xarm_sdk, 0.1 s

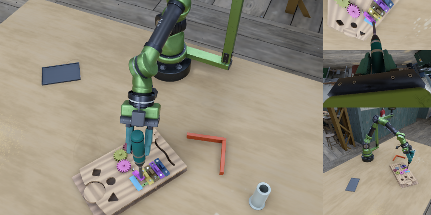R 513 135 211, 53 16 -83, -30 95 0, 37. Camera 936 397 993, -57 -26 -78, -42 91 0
arm.set_servo_cartesian([512.7, 135.1, 211.5, -179.7, 33.7, -162.3])
arm.set_gripper_position(334)

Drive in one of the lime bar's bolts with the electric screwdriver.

arm.set_servo_cartesian([512.6, 135.0, 212.5, -179.7, 33.8, -162.3])
arm.set_gripper_position(1)
